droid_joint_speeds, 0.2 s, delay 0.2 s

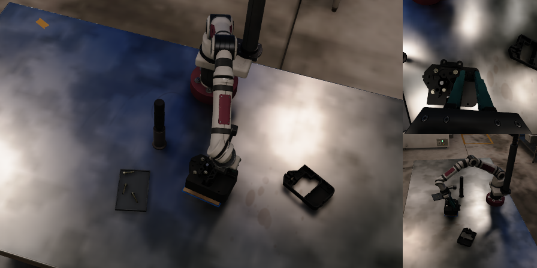R joints -15 52 70 -19 98 -9, 388 153 107, -42 7 -90, 16 99 1, 22. Camera 1371 277 1568, -59 -13 -80, -29 96 5

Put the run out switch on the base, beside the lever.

[0.00, 0.02, 0.02, 0.02, -0.05, 0.01, 1.00]
